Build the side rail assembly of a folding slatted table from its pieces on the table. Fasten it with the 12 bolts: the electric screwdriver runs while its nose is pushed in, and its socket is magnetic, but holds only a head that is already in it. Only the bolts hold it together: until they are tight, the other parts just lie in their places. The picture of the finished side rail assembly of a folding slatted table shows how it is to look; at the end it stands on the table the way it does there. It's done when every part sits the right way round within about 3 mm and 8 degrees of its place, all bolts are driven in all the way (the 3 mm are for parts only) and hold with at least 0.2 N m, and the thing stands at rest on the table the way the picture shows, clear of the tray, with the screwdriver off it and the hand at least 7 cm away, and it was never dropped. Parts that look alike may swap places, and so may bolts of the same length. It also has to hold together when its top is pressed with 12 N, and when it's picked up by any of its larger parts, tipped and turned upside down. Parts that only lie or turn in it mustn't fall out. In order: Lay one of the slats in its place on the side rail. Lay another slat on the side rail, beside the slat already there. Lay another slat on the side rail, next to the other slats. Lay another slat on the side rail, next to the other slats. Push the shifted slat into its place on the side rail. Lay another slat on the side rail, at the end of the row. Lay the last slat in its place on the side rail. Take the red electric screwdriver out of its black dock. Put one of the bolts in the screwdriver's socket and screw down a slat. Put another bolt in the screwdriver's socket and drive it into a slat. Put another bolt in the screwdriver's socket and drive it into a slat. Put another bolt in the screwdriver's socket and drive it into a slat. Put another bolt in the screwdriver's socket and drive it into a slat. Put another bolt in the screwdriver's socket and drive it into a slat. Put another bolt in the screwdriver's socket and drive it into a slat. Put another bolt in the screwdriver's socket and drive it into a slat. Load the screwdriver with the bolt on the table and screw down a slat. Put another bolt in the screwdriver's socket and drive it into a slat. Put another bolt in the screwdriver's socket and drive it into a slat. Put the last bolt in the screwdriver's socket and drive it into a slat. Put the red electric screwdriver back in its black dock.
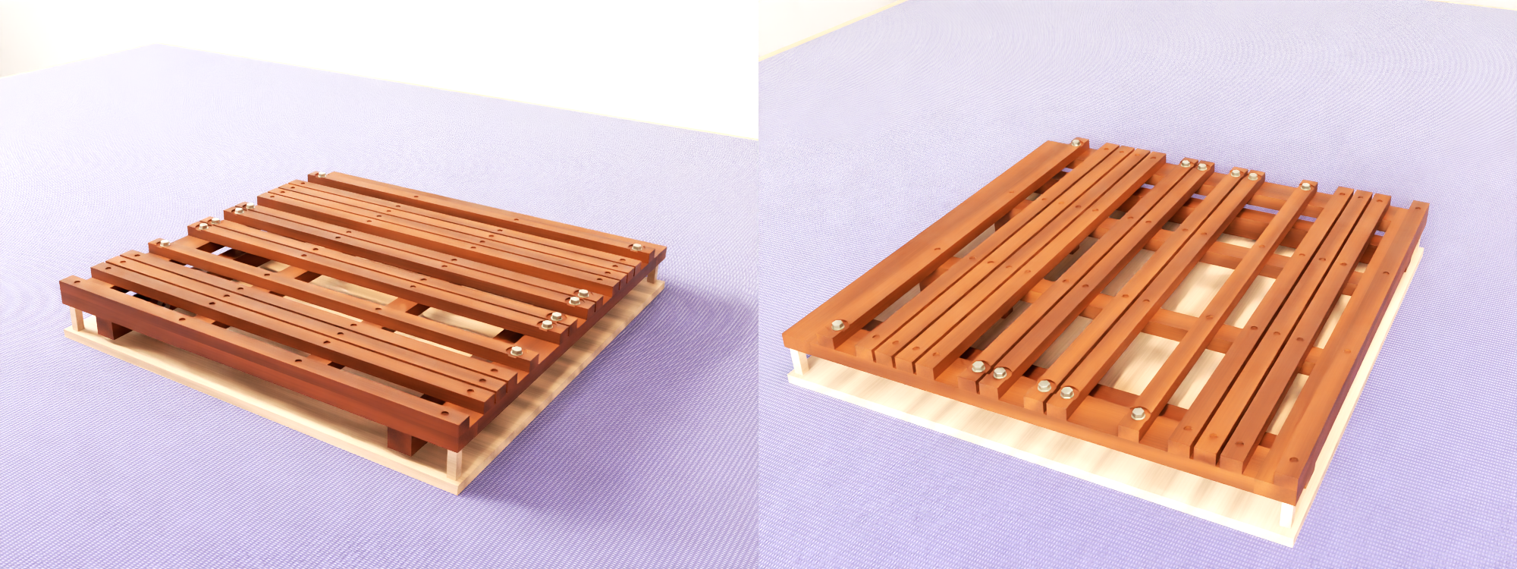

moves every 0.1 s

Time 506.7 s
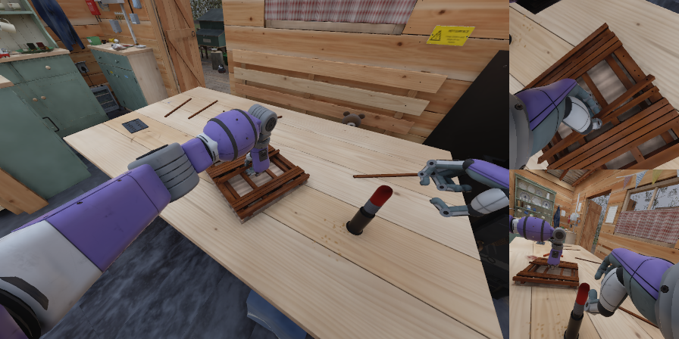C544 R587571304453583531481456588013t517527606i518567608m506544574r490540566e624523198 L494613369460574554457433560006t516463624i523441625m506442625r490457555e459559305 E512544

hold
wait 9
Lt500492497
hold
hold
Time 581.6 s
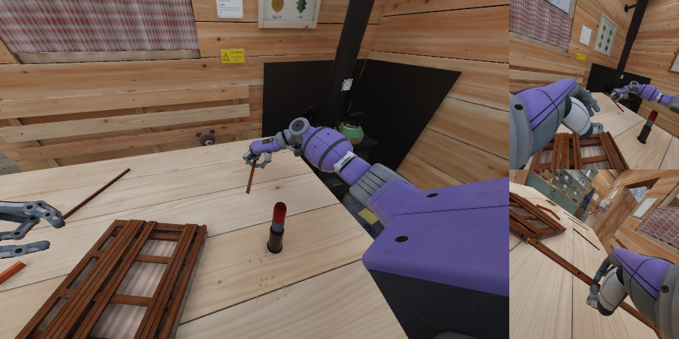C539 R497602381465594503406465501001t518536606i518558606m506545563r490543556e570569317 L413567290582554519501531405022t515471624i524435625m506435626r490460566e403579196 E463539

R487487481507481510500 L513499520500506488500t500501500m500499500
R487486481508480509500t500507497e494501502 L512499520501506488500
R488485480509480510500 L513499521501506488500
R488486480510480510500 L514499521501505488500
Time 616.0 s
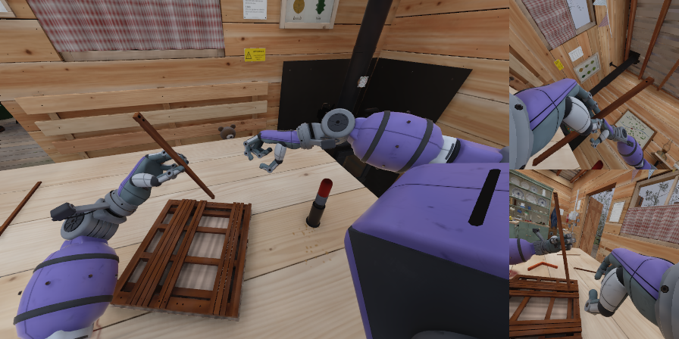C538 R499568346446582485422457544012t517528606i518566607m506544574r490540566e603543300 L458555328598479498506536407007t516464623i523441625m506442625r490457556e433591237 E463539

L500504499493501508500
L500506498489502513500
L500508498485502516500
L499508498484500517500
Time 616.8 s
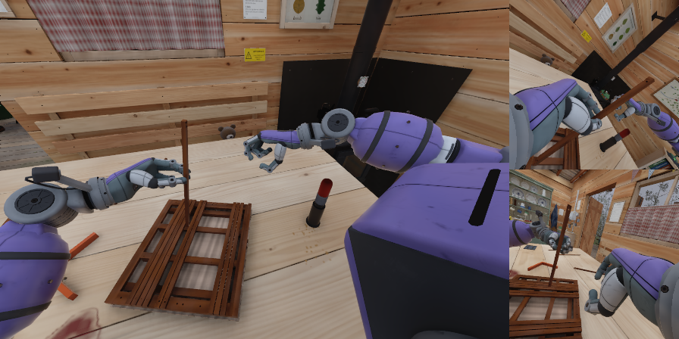C538 R499568346446582485422457544012t517528606i518566607m506544574r490540566e603543300 L458563326598521499499497400007t516464623i523441625m506442625r490457556e414580233 E463539

L501508498487496515500
L501507498487496515500
L501507498488496515500
L501506499488495514500
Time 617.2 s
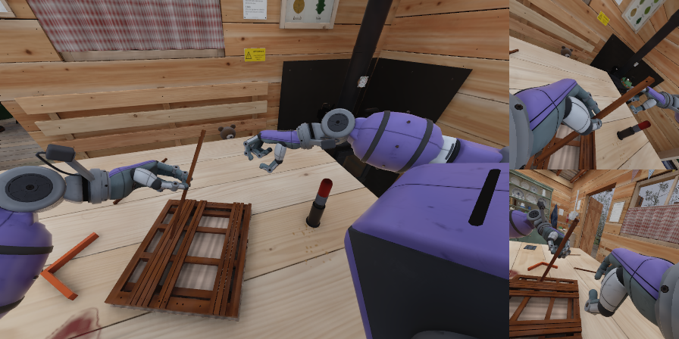C538 R499568346446582485422457544012t517528606i518566607m506544574r490540566e603543300 L458567326591542499509479403007t516464623i523441625m506442625r490457556e407572233 E463539

L501507499488494514500
L501507498489493514500
L501507497490493515500e491479506
L501507498490493515500
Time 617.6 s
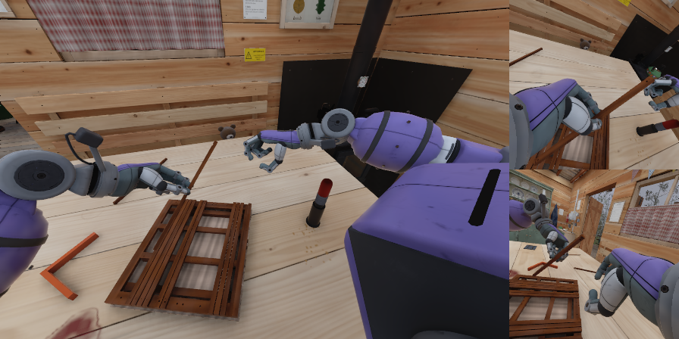C538 R499568346446582485422457544012t517528606i518566607m506544574r490540566e603543300 L458570325582558500522468408007t516464623i523441625m506442625r490457556e404565235 E463539

L501507498490492514500t500492498
L503507498490491514500
L503507499490490515500
L502508499491490515500
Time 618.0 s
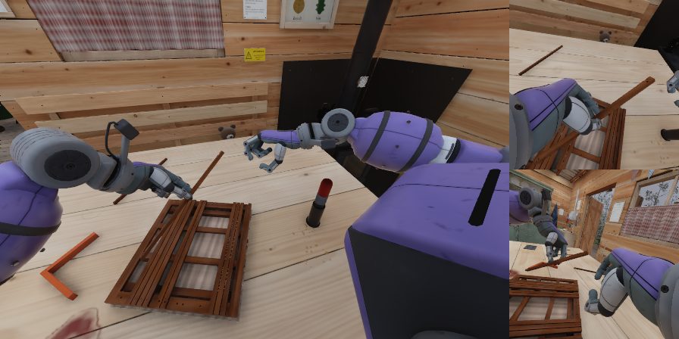C538 R499568346446583485422457544012t517528606i518566607m506544574r490540566e603543300 L458574324566575500544462419007t516464624i523441625m506442625r490457556e403558240 E463539

L502508499491489515500
L503508498492489515500
L503509498492488516500
L503510498493487516500
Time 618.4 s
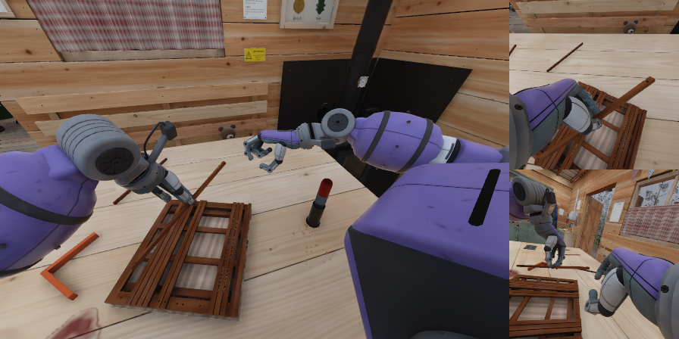C538 R499568346446583485421457544012t517528606i518566607m506544574r490540566e603543300 L458578324550587501562465430007t516464624i523441625m506442625r490457556e407552247 E463539

L503509498494487516500e514483521
L504509498494486517500e514475522
L503510498494485517500e516470523
L503511498496485517500e518470522
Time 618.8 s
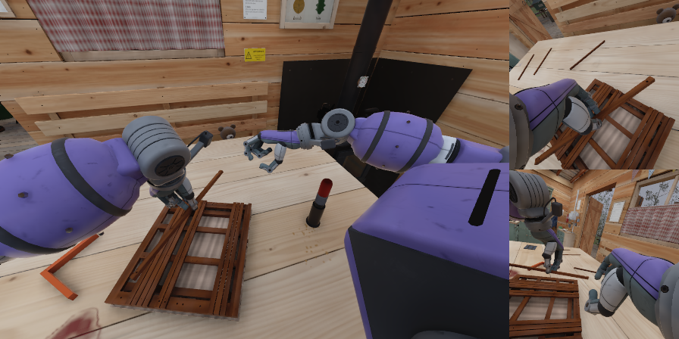C538 R499568346446583485421457544012t517528606i518566607m506544574r490540566e603543300 L458583323525597501584479451007t516464624i523441625m506442625r490457556e413543256 E463539

L503511498497485517500e522471522
L503510498498486515500e524474520
L502510498498486514500e526480519
L502510499499486514500
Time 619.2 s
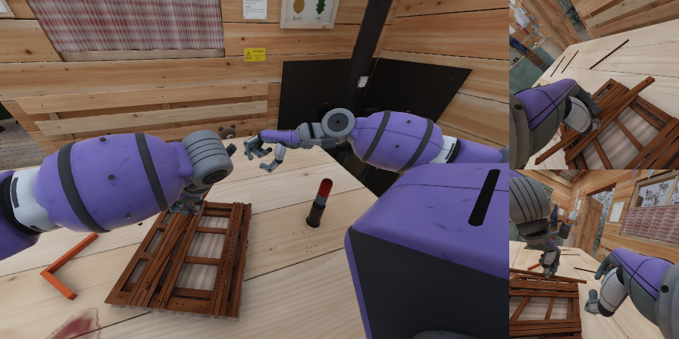C538 R499568346446583485421457544012t517528606i518566607m506544574r490540566e603543300 L458587322502600502595498470007t516464624i523441625m506442625r490457556e423532265 E463539

L503511499500486515500
L503517499501487515500
L503525498502488514500t501491497
L502530498502490510500
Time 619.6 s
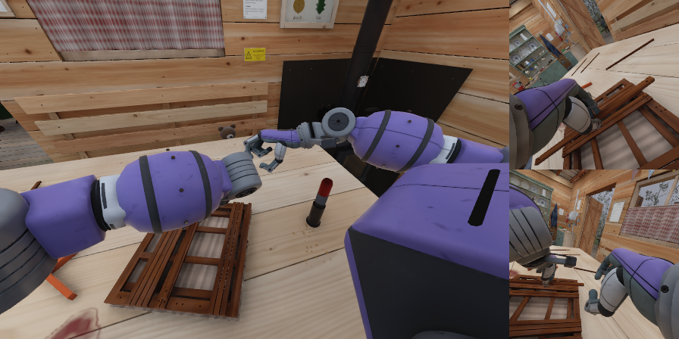C538 R499568346446583485421457544012t517528606i518566607m506544574r490540566e603543300 L459595321482598502598518489007t516463624i523441625m506442625r490457556e435536270 E463539

L501530499501494506500
L500528500e509522499
L500526500e505524496
L501524500e503524495
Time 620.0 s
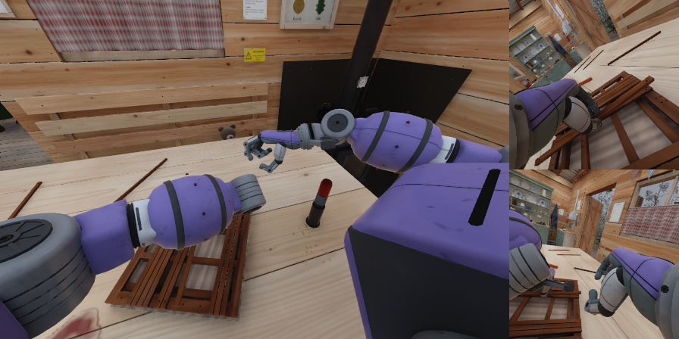C538 R499569346446583485421457544012t517528606i518566607m506544574r490540566e603543301 L459608321478598502597522492007t516463624i523441625m506442625r490457556e439546271 E463539

L501520500
L501512500e501514497
hold
hold
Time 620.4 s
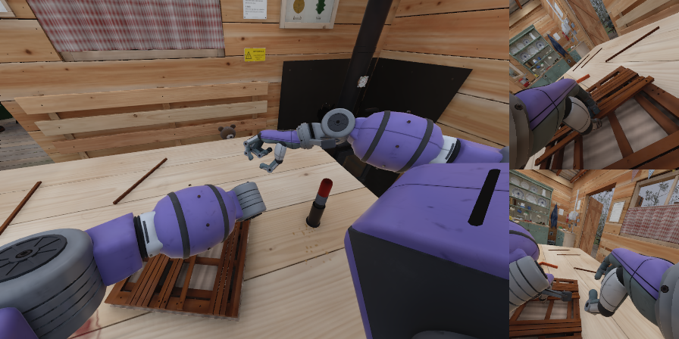C538 R499568346446583485422457544012t517528606i518566607m506544574r490540566e603543300 L459611321479598502597522492007t516463624i523441625m506442625r490457556e440552269 E463539

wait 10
Lt500492497
hold
hold
hold
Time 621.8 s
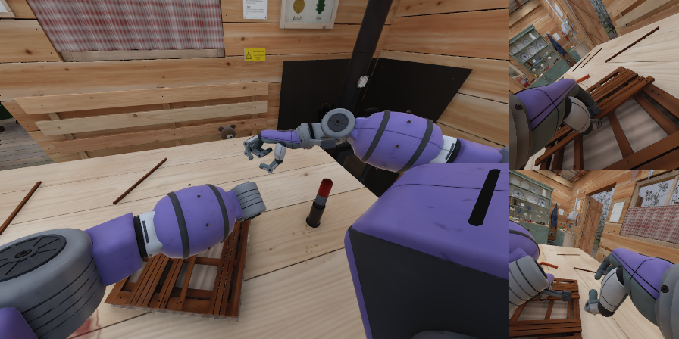C538 R499568346446582485422457544012t517528606i518566607m506544574r490540566e603543300 L459611321479598502597521492007t516463623i523441625m506442625r490457556e440552269 E463539

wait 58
Lt500492498
hold
hold
hold
hold
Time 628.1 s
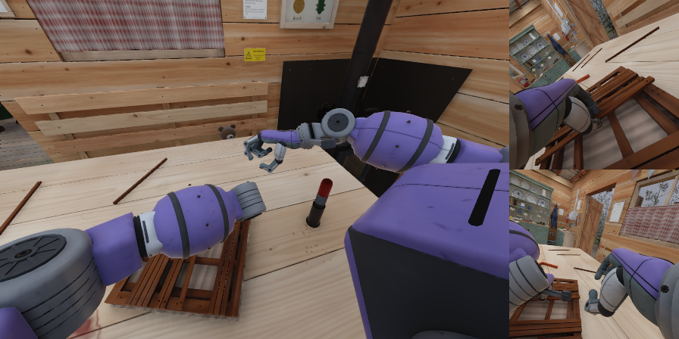C538 R499568346446582485422457544012t517528606i518566607m506544574r490540566e603543300 L459611321479598502597521492007t516464624i523441625m506442625r490457556e440552269 E463539

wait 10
Lt501492497
hold
hold
hold
hold
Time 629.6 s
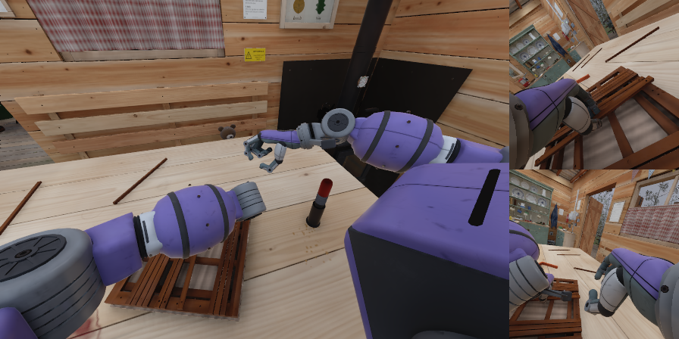C538 R499568346446582485422457544012t517528606i518566607m506544574r490540566e603543300 L459611321479598502597521492007t516464623i523441625m506442625r490457556e440552269 E463539

hold
Lt500492498
hold
hold
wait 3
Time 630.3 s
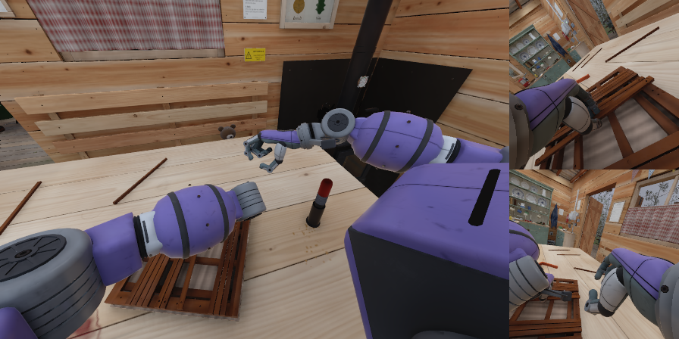C538 R499568346446582485422457544012t517528606i518566607m506544574r490540566e603543300 L459611321479598502597521492007t516464624i523441625m506442625r490457556e440552269 E463539

hold
hold
hold
hold
hold
hold
hold
hold
hold
hold
hold
hold
hold
hold
hold
hold
hold
hold
hold
hold
hold
hold
hold
hold
Lt500491497
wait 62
Lt501491497
hold
hold
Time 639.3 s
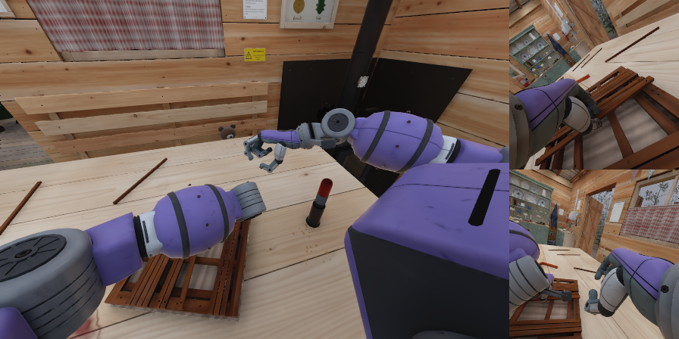C538 R499568346446582485422457544012t517528606i518566607m506544574r490540566e603543300 L459611321479598502597521492007t516463624i523441625m506442625r490457556e440552269 E463539

hold
hold
hold
hold
hold
Lt500491497
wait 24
L500500500500501500500
L500501500499503500500
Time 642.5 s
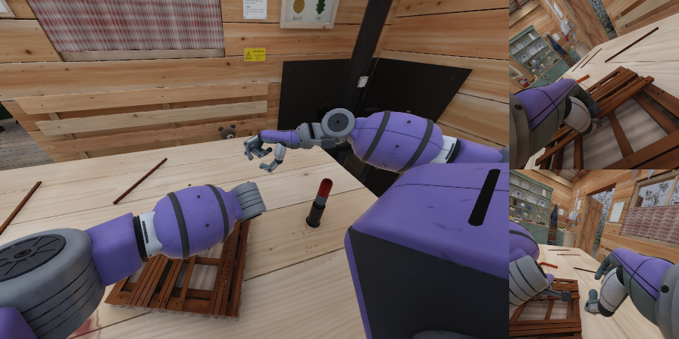C538 R499568346446582485422457544012t517528606i518566607m506544574r490540566e603543300 L459611321479598502597521491007t516463624i523441625m506442625r490457556e440552269 E463539

L500502500498505499500e496504497
L500503500498505499500
L499503500498504500500e497507497
L499504500
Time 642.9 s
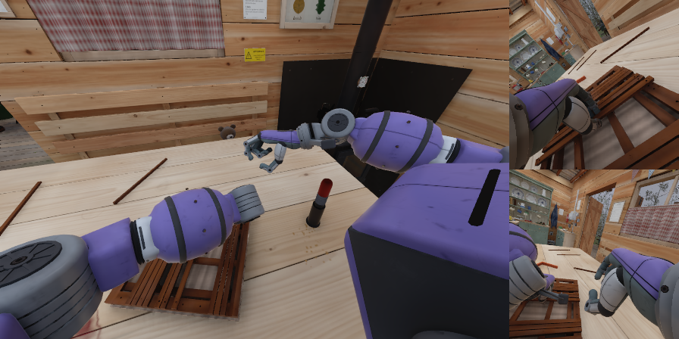C538 R499568346446583485422457544012t517528606i518566607m506544574r490540566e603543300 L459613321479598500597520484007t516463624i523441625m506442625r490457556e439554268 E463539

L500505500e500508497
L500504500
L500503500
hold
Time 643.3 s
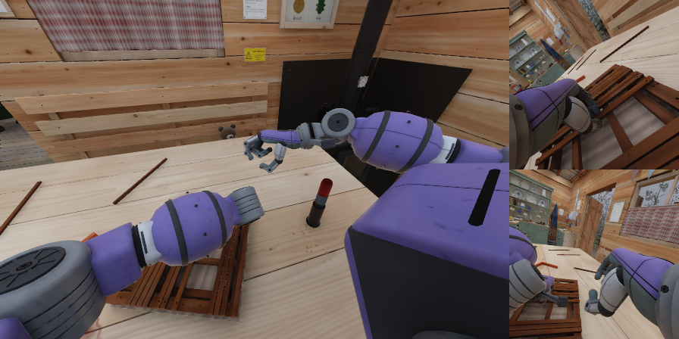C538 R499568346446582485422457544012t517528606i518566607m506544574r490540566e603543300 L459614321479598500597521484007t516463624i523441625m506442625r490457556e439556268 E463539

L501502500
hold
hold
hold
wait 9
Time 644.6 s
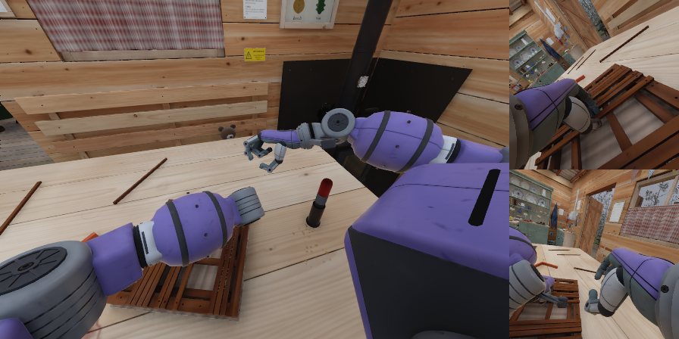C538 R499568346446582485422457544012t517528606i518566607m506544574r490540566e603543300 L459614321479598501597521484007t516463624i523441625m506442625r490457556e439556268 E463539

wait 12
Lt500492497
hold
hold
L500500500
hold
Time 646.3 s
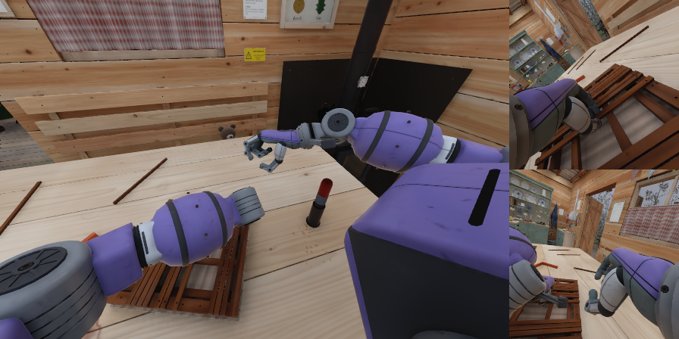C538 R499568346446582485422457544012t517528606i518566607m506544574r490540566e603543300 L459614321479598500597521484007t516463623i523441625m506442625r490457556e439556268 E463539

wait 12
Lm500505498
hold
hold
hold
hold
hold
Lt501492498
hold
hold
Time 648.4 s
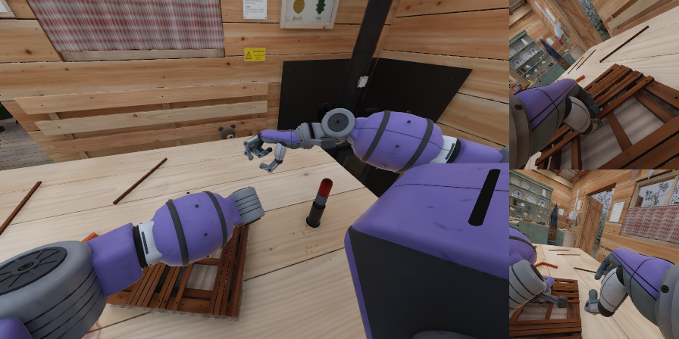C538 R499568346446582485422457544012t517528606i518566607m506544574r490540566e603543300 L459614321479598500597521484007t516463624i523441625m507442625r490457556e439556268 E463539

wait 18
Li500504499
hold
hold
hold
hold
hold
Lt500494498i499503499m499504498
Lt500498500i500501500m500501500
Lt500501500i500499500m500499500
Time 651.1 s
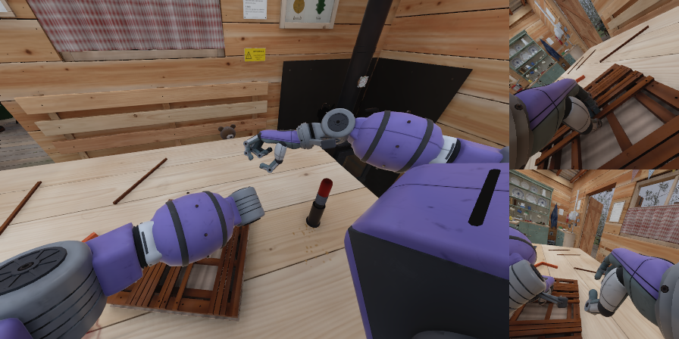C538 R499568346446582485422457544012t517528606i518566607m506544574r490540566e603543300 L459614321479598501597521484007t516464624i523441625m506442625r490457556e439556268 E463539

Lt500501500i500499500m500499500
L500500500t500501500i500499500m500499500
Li500499500
Lt500501500i500498500m500499500
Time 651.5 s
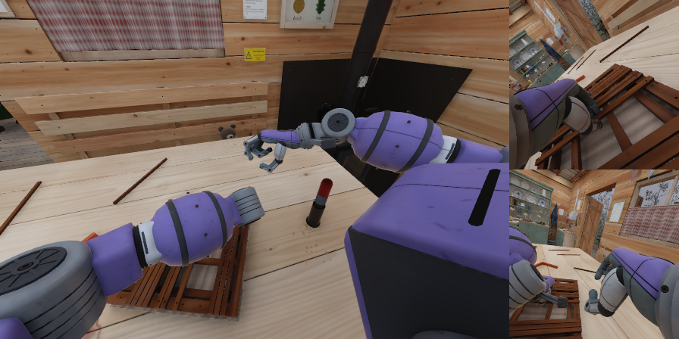C538 R499568346446582485422457544012t517528606i518566607m506544574r490540566e603543300 L459614321479598500597521484011t516465624i523439625m507440625r490457556e439556268 E463539

Li500499500
L500499500
Lt500501500m500499500r500501502
Lt500502500m500498500r500502506
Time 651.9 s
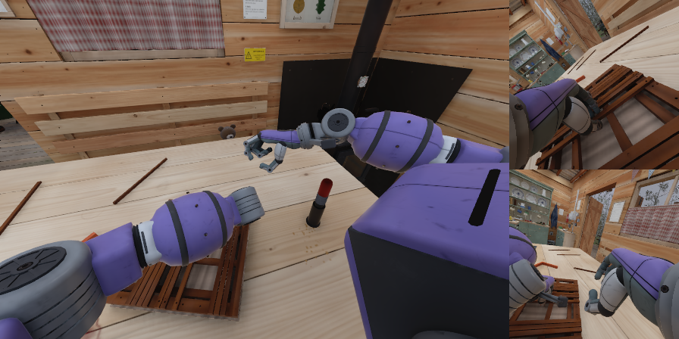C538 R499568346446582485422457544012t517528606i518566607m506544574r490540566e603543300 L459614321479598500597521484013t516466624i523438625m507439625r490458557e439556268 E463539

Lt499503500i500499500r500503506
L500499500r500502506
L500495500r500501505
L501490500t500502500i500499500m500498500e497491502
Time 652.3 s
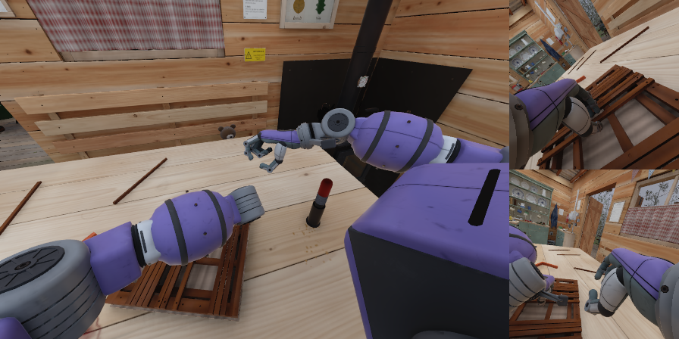C538 R499568346446582485422457544012t517528606i518566607m506544574r490540566e603543300 L459613321479598500597521484016t515469624i523437625m507438625r490460564e439556268 E463539

L501485499e497483504
L501481500t500503500i500498500m500497500e497478505
L501482500t500502500e497479504
L501485500
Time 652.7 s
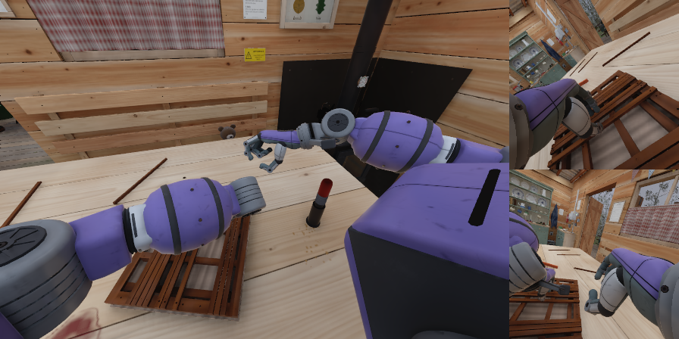C538 R499568346446582485422457544012t517528606i518566607m506544574r490540566e603543300 L460605321479598501597521484022t515472624i523435625m507435625r490460565e438548270 E463539

L500491500e499490502
Lr500500501
hold
hold
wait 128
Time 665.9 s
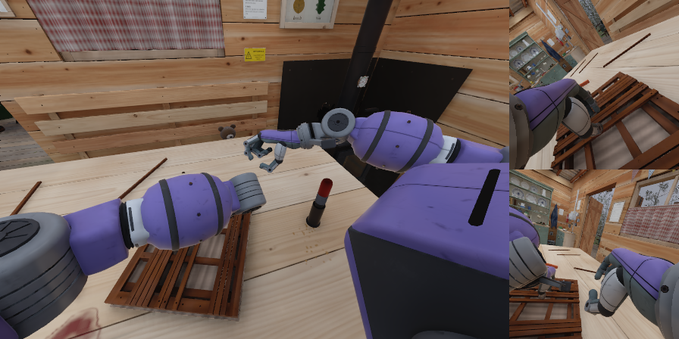C538 R499568346446582485422457544012t517528606i518566607m506544574r490540566e603543300 L460604321479598501597521484022t515472624i523435625m507434625r490460566e438545270 E463539

L500497500
L500488500e498487502
L498477498500501499500e493476501
L489468492501506497500
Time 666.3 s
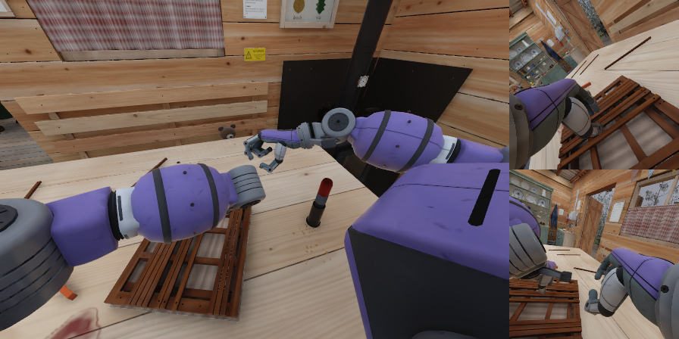C538 R499568346446582485422456544012t517528606i518566607m506544574r490540566e603543300 L459597320480598501596520482022t515472624i523435625m507434625r490460566e436540271 E463539

L478466484503512496500e456470482
L466475475504517494500e442465469
L459481469505521493500
L459486466505522493500e435477441
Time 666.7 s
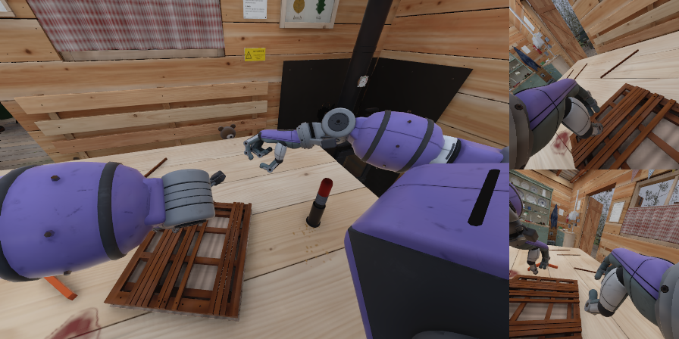C538 R499568346445582485422456544012t517528606i518566607m506544574r490540566e603543300 L445587310490599512590514458022t515472624i523435625m507434625r490460566e414527258 E463539

Re500498500 L459486464506523494500
L459486466507522495500
L457486465507522495500
L456483467509522496500
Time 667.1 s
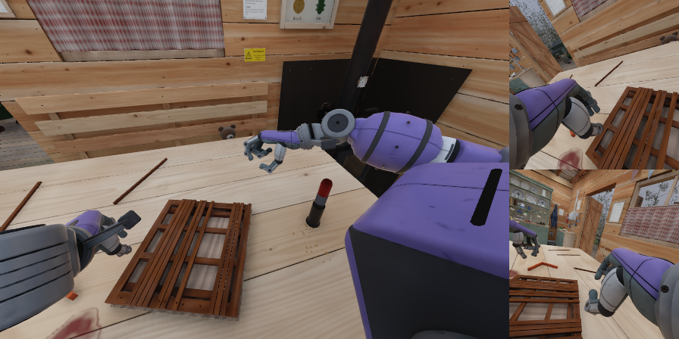C538 R499568346445582485422456544012t517528606i518566607m506544574r490540566e603543300 L428581296503597523573514433022t515472624i523435625m507434625r490460566e390523225 E463539

L455486466510522496500
L455488464510522497500
L457488465510521498500
L460488468510518498500
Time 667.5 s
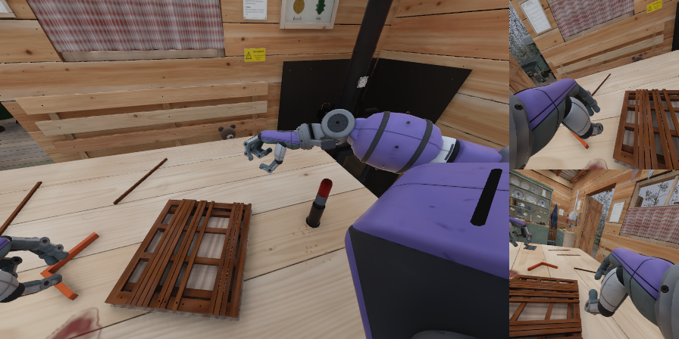C538 R499568346445582485422456544012t517528606i518566607m506544574r490540566e603543300 L410576282515593534549522416022t515472624i523435625m507434625r490460566e388527179 E463539

L466489473510515498500
L469490476509514499500
L472491479509513500500
L475493481508511501500
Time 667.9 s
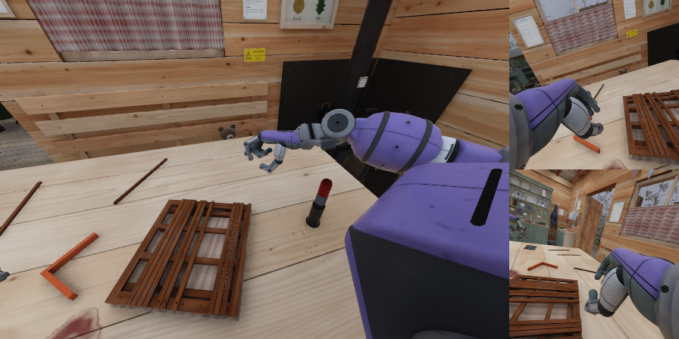C538 R499568346446582485422456544012t517528606i518566607m506544574r490540566e603543300 L400572274523589540534531411022t515472624i523435625m507434625r490460566e396531158 E463539

L477494481508510501500
L479494482507510500500
L481494484507510500500
L486495490505507500500
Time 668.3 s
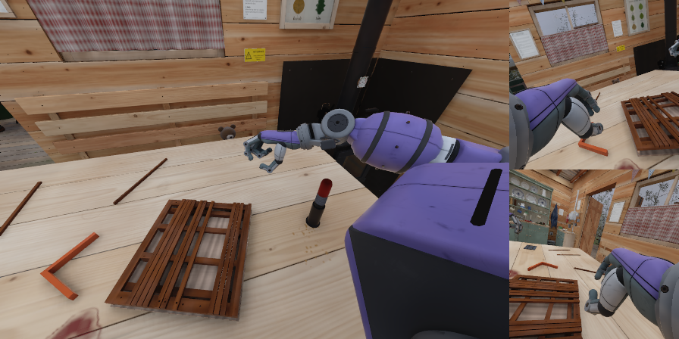C538 R499568346446582485422456544012t517528606i518566607m506544574r490540566e603543301 L390569266530584546520542411022t515472624i523435625m507434625r490460566e400533152 E463539

L493497495503504500500
hold
hold
hold
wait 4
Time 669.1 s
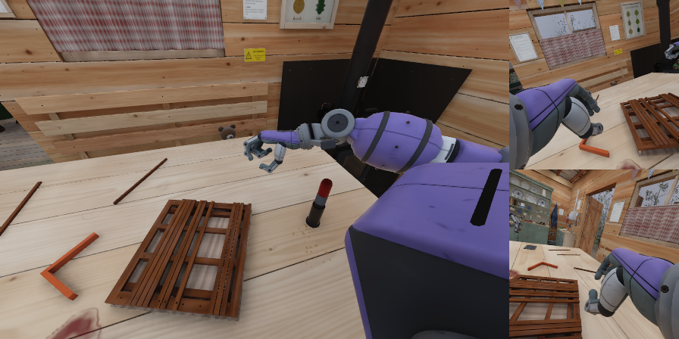C538 R499569346446582485422457544012t517528606i518566607m506544574r490540566e603543300 L389569265531583547518543411022t515472624i523435625m507434625r490460566e400533152 E463539

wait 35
E504500
E522499
E551498
E585496
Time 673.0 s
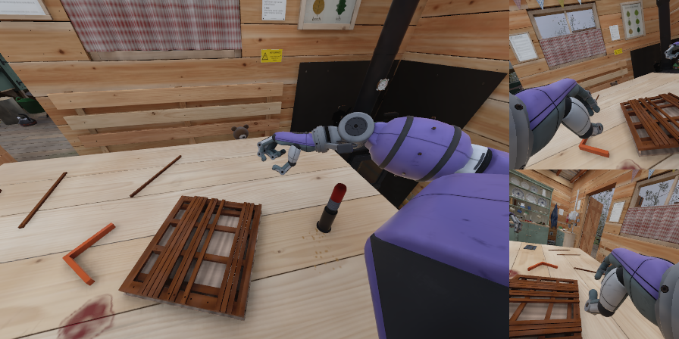C538 R512575342445582488425457549012t517528606i518566607m506544574r490540566e613549289 L397575268534583544512543410022t515472624i523435625m507434625r490460566e400539155 E470538

E615494
E638493
E650492
E651492
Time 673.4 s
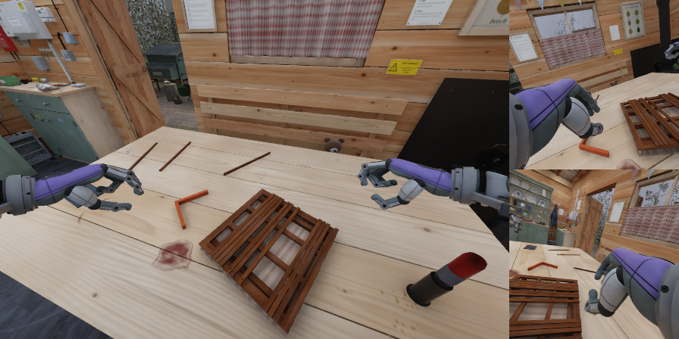C537 R564574323446582518461457581012t517528606i518566607m506544574r490540566e624548226 L428574319552583521464543417022t515472624i523435625m507434625r490460566e372538219 E503537

E641492
E619494
E586496
E551497
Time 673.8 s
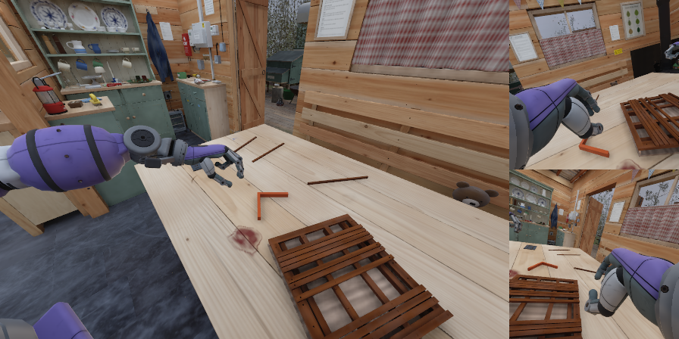C536 R603571275464582543508457590012t517528606i518566607m506544574r490540566e603546161 L484571342555583491426543448022t515472624i523435625m507434625r490460566e385536286 E531535

hold
hold
hold
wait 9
B500501499
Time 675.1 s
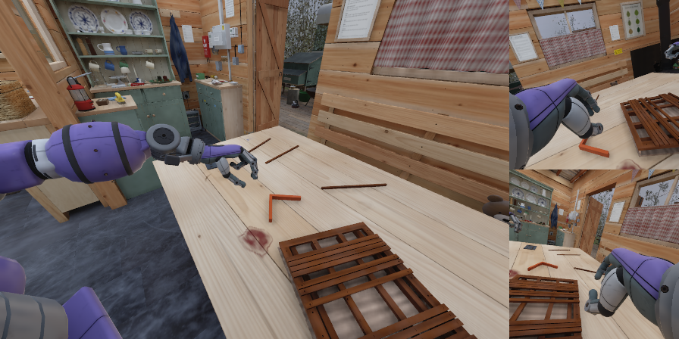C535 R606571266468582546516457589012t517528606i518566607m506544574r490540566e597546153 L493571343554583486422543454022t515472624i523435625m507434625r490460566e390536296 E534535

B501503498
B501506496
B501508495
B502510493
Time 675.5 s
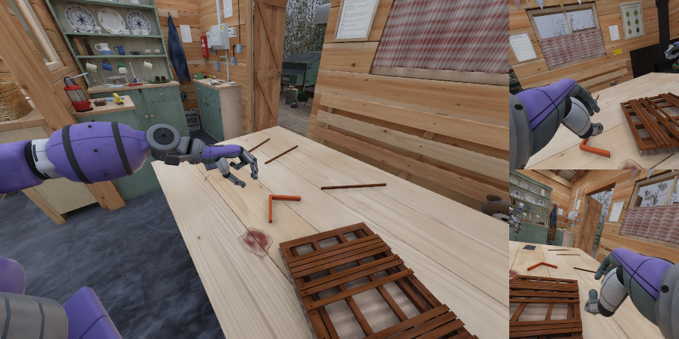C535 R612573263467582546515457589012t517528606i518566607m506544574r490540566e603548149 L499573339554583486423543454022t515472624i523435625m507434625r490460566e395537291 E534535

B503513491
B503515490
B503518489
B504520487
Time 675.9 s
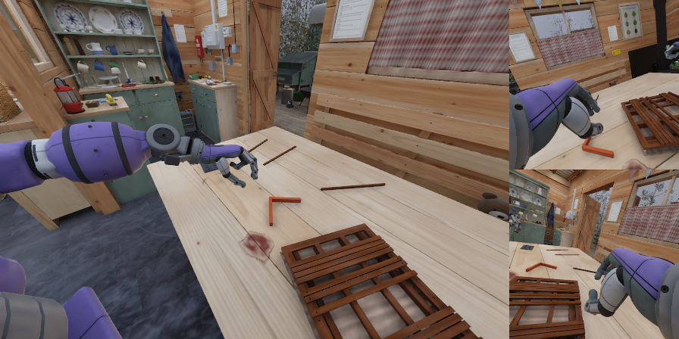C535 R609570271467582546515457589012t517528606i518566607m506544574r490540566e601545157 L495570347554583487423543453022t515472624i523435625m507434625r490460566e392535298 E534535

B504521485
B505523484
B505525483
B505527482
